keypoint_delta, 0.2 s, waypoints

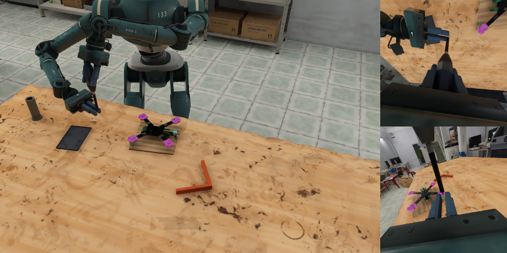R -379 766 1028, 82 15 -55, -55 0 -83, 10. L -373 616 1015, -25 89 -37, 83 0 -56, 34. Base. Camera 905, 0 63 77, 100 0 0

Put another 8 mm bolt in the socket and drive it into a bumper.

R500499500500501500500502500 L500500501472499518529500480 B500500500
